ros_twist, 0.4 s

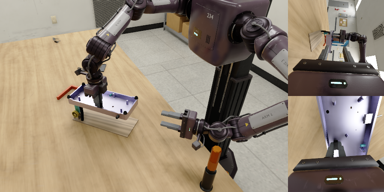R 617 -52 134, 0 0 -100, -73 -68 0, 13. L 413 191 170, 71 -71 0, 0 0 100, 46. Base. Camera 758 764 782, -33 -73 -60, -91 41 0

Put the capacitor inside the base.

right_twist: {linear: {x: -0.001, y: -0.002, z: 0.005}, angular: {x: 0.00, y: 0.00, z: 0.00}}
right_gripper: {position: 0.000}
left_twist: {linear: {x: 0.000, y: 0.000, z: 0.000}, angular: {x: 0.00, y: 0.00, z: 0.00}}
left_gripper: {position: 0.046}
cmd_vel: {linear: {x: 0.000, y: 0.000}, angular: {z: 0.000}}
